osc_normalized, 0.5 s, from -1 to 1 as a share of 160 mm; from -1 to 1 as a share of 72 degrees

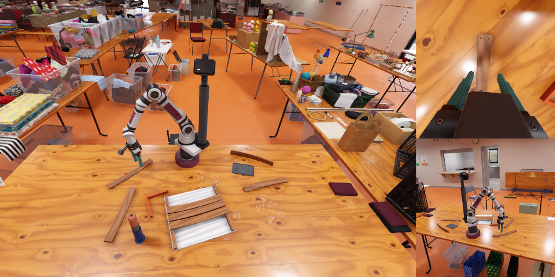R 284 -152 70, -5 1 -100, 3 100 1, 56. Camera 667 728 979, -61 -50 -62, -66 75 5

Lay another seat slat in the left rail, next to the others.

[-0.007, -0.008, -0.008, -0.002, 0.012, 0.015, -0.40]
